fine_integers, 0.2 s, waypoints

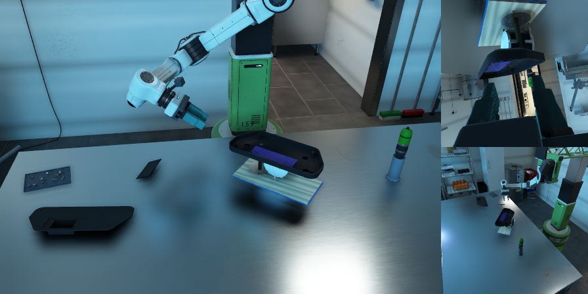R 594 -302 193, 24 81 -53, -96 28 0, 40. Base. Camera 1738 -404 844, -83 12 -55, 14 99 0
59360,-30153,19252,-13318,17818,7358,4007,0,0,0

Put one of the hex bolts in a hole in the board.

59444,-30163,19270,-13358,17828,7325,4007,-15,-4783,3
